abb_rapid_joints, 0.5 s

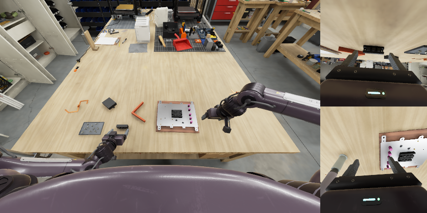R joints 97 74 -115 121 -62 -19 135, 429 -304 156, 26 -1 -97, 4 100 1, 88. L joints 41 67 -119 115 52 -40 64, 397 265 43, 79 0 -61, 0 100 0, 93. Torso joints 773. Base. Head 0 55. Camera 126 0 713, 57 0 -82, 0 -100 0
T_ROB_R: MoveAbsJ [96.8,73.7,-115.2,120.8,-62.0,-18.8,135.3], vmax, fine, tool0;
T_ROB_R: g_MoveTo 88.5;
T_ROB_L: MoveAbsJ [41.3,67.0,-118.6,114.7,51.8,-39.6,64.4], vmax, fine, tool0;
T_ROB_L: g_MoveTo 92.5;
Set_torso [773.0];
Set_base [0.0,0.0,0.0];
Set_head [-0.1,54.9];

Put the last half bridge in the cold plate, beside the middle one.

T_ROB_R: MoveAbsJ [96.8,73.6,-115.2,120.8,-62.0,-18.7,135.3], vmax, fine, tool0;
T_ROB_L: MoveAbsJ [41.5,64.5,-116.9,110.7,48.7,-40.0,67.8], vmax, fine, tool0;
Set_base [0.0,-0.1,0.0];
